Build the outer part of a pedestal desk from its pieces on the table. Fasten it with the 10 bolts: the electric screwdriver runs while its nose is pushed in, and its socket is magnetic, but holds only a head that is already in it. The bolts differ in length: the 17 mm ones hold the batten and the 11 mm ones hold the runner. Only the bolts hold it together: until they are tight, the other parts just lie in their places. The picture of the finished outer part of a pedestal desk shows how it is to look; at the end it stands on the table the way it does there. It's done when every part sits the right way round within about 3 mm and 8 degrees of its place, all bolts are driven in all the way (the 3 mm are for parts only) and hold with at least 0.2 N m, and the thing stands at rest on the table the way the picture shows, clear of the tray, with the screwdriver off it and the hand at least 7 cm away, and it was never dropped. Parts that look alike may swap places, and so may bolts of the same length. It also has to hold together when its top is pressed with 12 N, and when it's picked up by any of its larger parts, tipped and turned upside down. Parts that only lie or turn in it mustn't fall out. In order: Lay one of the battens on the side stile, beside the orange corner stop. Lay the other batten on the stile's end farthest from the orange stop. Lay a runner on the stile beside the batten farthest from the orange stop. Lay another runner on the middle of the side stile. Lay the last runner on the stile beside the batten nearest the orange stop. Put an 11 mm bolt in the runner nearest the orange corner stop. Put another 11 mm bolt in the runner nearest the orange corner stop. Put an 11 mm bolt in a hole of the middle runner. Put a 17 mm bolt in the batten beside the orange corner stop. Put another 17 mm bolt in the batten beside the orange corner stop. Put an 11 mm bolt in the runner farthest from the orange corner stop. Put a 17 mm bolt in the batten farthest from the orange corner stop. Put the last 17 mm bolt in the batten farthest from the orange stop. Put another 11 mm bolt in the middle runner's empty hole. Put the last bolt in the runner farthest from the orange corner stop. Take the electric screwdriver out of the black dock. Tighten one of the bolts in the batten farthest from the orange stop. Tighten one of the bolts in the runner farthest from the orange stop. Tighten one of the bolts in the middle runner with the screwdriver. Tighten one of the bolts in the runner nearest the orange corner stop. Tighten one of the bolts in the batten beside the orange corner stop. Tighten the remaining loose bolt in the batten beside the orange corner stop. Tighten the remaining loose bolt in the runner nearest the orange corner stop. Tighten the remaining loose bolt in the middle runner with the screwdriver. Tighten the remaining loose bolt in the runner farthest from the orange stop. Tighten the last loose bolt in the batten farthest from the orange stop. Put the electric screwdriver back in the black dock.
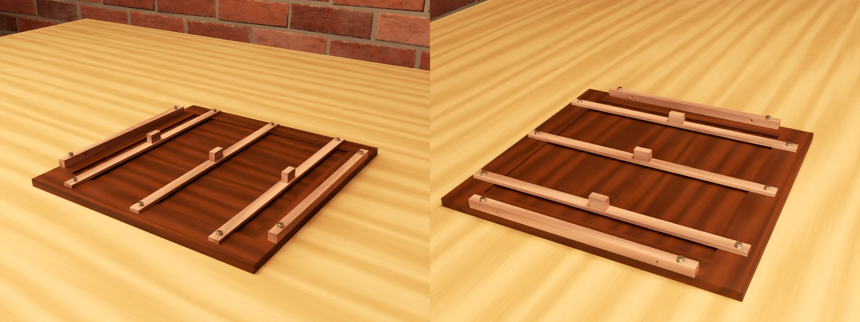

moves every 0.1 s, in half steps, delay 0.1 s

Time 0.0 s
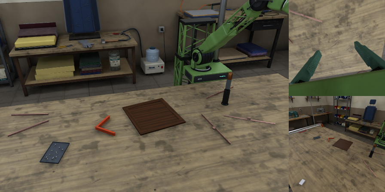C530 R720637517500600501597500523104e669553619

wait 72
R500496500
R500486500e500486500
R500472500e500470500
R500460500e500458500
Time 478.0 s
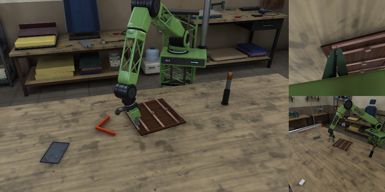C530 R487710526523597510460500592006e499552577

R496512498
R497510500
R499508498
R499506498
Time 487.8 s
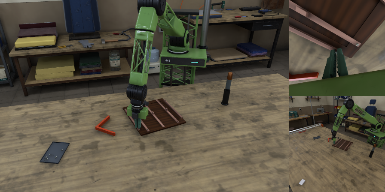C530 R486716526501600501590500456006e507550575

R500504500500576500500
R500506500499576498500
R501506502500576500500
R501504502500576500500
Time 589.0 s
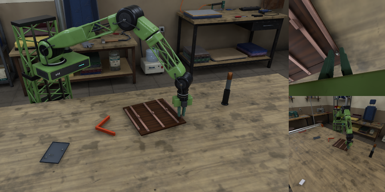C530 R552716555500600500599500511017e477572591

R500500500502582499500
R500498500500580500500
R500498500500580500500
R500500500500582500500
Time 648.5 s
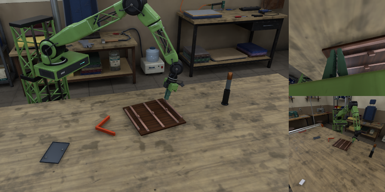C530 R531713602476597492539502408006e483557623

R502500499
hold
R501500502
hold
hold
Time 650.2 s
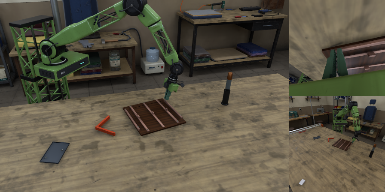C530 R531714602475597494539504408006e483558623

R500508500507500502500
R500508500
R500504500504500502500
hold
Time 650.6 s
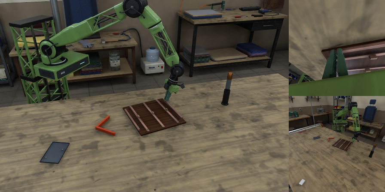C530 R531715602474596498539509408006e483560621

R500504500
hold
hold
hold
R500504500500500500514
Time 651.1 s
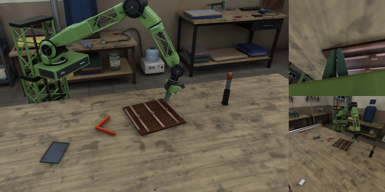C530 R531715602473596498539510408006e484561621

R500504500500500500511
hold
hold
hold
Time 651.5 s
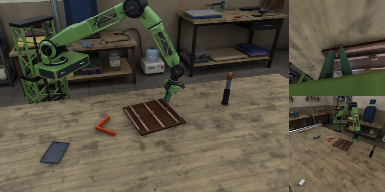C530 R531716602473596498539509408017e484561621

R499502498500502494500
R499502498501502489500
R497502500503500482500
R497502500503498473500
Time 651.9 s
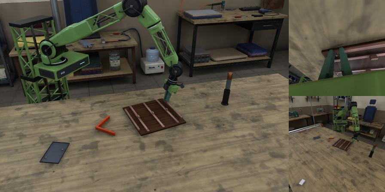C530 R531716602478598499539508408017e483559620

R496500498503488470500
R496498498504472475500
R499498498504452483500
R499498498502436490500
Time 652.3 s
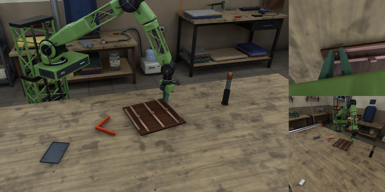C530 R531716601497600500553502415017e478552618

R499500498502426496500
R500500500500420497500
R500500500500418500500
R500500500500418500500
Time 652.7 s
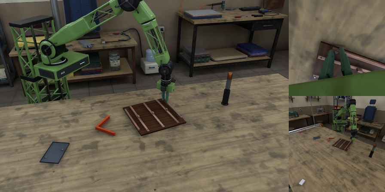C530 R530716601501600500590500456017e477551617

R500500500500418500500
R500500500500418500500
R501500502500418500500
R500500500500418500500
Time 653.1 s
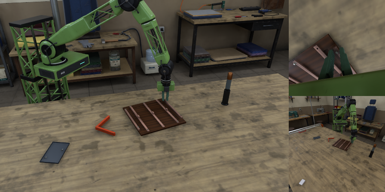C530 R531715601500600501599500516017e477551617

R500500500500418500500
R500500500500418500500
R500500500500418500500
R500500500500418500500
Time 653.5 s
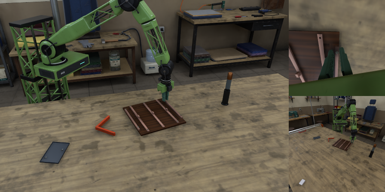C530 R531716601500600501572499569017e477551617

R500500500500418500500
R500502500498418501500
R500500500500418500500
R500500500500420500500
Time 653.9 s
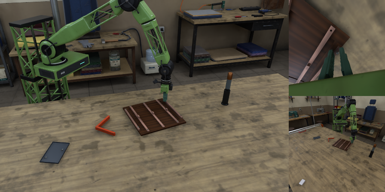C530 R531716601499600500519500598017e477551617

R499500498500422500500
R500500500500434500500
R500500500500454500500
R500500500499474498500
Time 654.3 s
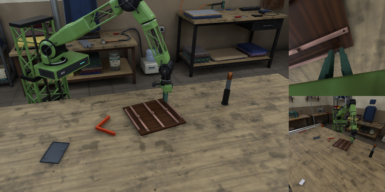C530 R531716601499600500468499595017e477551617

hold
R500500500500498500483
hold
hold
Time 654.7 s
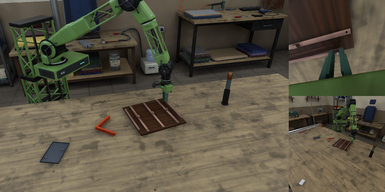C530 R531716601499600500460500592008e477551618

hold
hold
hold
R500500500500496500500
R500500500500486500500
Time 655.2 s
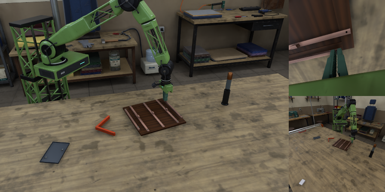C530 R531716601499600500461500592006e477551617

R500500500498472501500
R500500500498454501500
R500500500500436500500
R500500500500424500500
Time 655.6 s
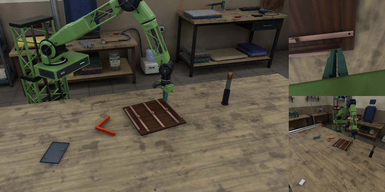C530 R531716601499600499443500582006e477551618

R500500500498418501500
R500500500498418501500
R500500500500418500500
R500500500500420500500
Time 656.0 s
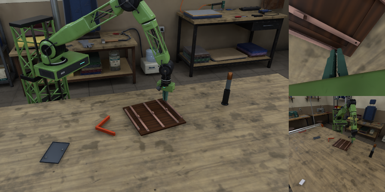C530 R531716601499600498407500536006e477551618

R500500500500420500500
R500500500500420500500
R500500500500420500500
R500500500500420500500
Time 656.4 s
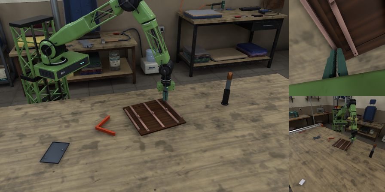C530 R531716601500600499403500478006e477551618

R500500500500420500500
R500500500500426500500
R500500500500436500500
R500500500500454500500
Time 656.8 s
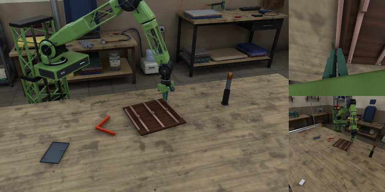C530 R531716601501600499431500428006e477551618

R500500500500470500500
R500502500500486500500
R500502500500496500500
hold
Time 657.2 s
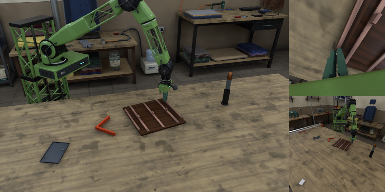C530 R531716601501600499451500413006e477551618

hold
R501502502
R500502503
hold
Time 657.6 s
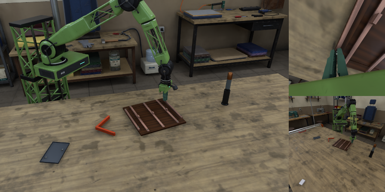C530 R531716601501600499451500413006e477551618

R498502501
R497502500
hold
R499502498
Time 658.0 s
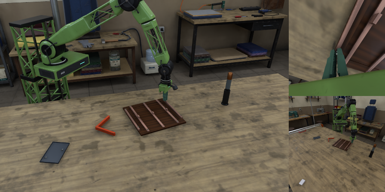C530 R531716601501600499451500413006e477551618

hold
R500504500
R501504502
hold
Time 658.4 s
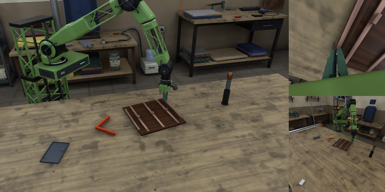C530 R531716601501600499451500413006e477551618

R500504503
hold
R498504501
hold
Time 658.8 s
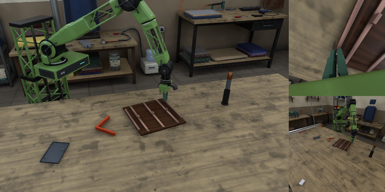C530 R531716601501600499451500413006e477551618

hold
hold
hold
hold
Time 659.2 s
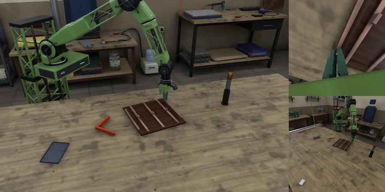C530 R531716601501600499451500413006e477551618

hold
hold
hold
hold
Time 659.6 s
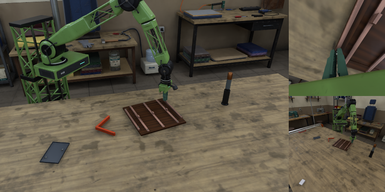C530 R531716601501600499451500413006e477551618

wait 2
R500504500501502502500
R500504500501510502500
R500504500500522500500
R500504500500540500500
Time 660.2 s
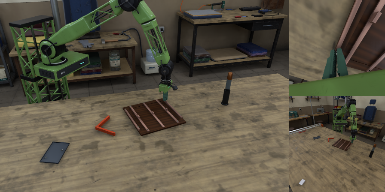C530 R531716601501600499446500416006e477551618

R500504500500556500500
R500504500500568500500
R500504500500572500500
R498504501500574500500
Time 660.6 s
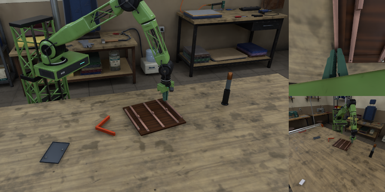C530 R531716601500600499416500445006e477551618

R500504500500576500500
R501504502500576500500
R501504502502576499500
R501504502502576499500
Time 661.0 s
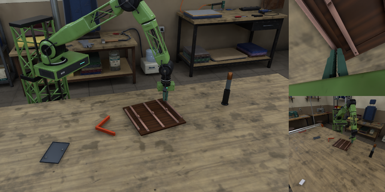C530 R531716601499600498400499497006e477551618

R500504500500576500500
R500504500500576500500
R502504499500576500500
R502504499500578500500
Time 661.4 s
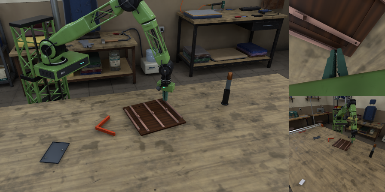C530 R531716601499600499413500550006e477551618

R502504499500576500500
R500504500500576500500
R500504500500576500500
R500504500500576500500
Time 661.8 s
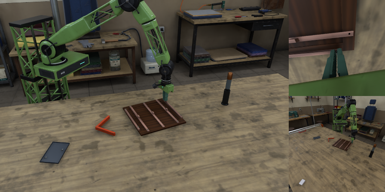C530 R531716601498600500453500588006e478551618

R502504499500576500500
R502504499500576500500
R502504499499576498500
R502504499499576498500
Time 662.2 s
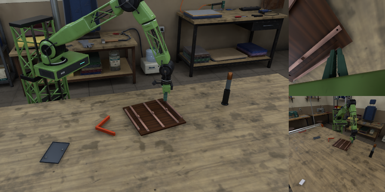C530 R531716601498600500507500600006e478551618

R502504499500576500500
R502504499500576500500
R502504499500576500500
R502504499499576498500
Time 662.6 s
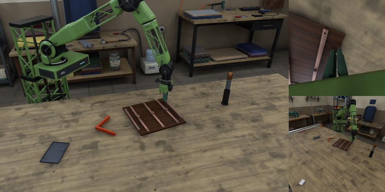C530 R531716601498600501558500581006e478551617

R502504499499578498500
R502504499499578498500
R502504499502576499500
R500504497502576499500
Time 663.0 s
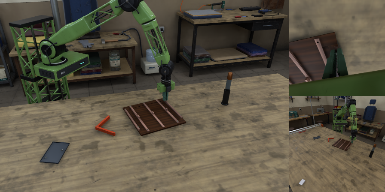C530 R531716601499600501593500538006e477551617

R500504497500576500500
R500504497498576501500
R499504498498576501500
R499504498500576500500
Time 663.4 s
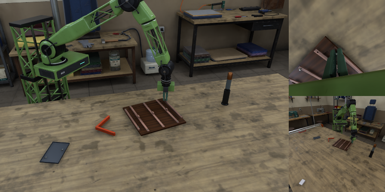C530 R531716601500600502599500483006e477551617

R499504498500576500500
R500502497500576500500
R499502498498576501500
R499500498498576501500
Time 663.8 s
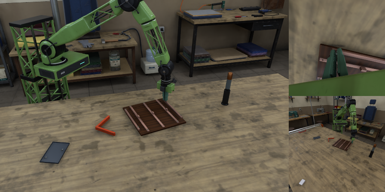C530 R531716601501600502575500434006e477551617

R499498498498576501500
R499498498500576500500
R499496498500574500500
R500496500500570500500
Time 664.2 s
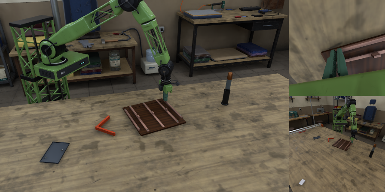C530 R531716601501600500528500404006e477551617

R500498500500560500500
R502498499500544500500
R502500499500528500500
R500500500500514500500
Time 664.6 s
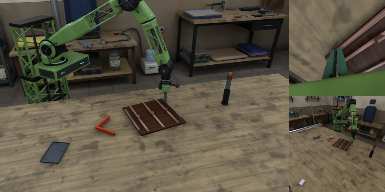C530 R531715601501600500489500401006e477551617

hold
hold
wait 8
R500502500
R500504500
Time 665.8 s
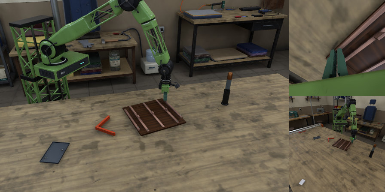C530 R531715601501600500486500401006e477551617

R500504500
hold
R500502500
hold
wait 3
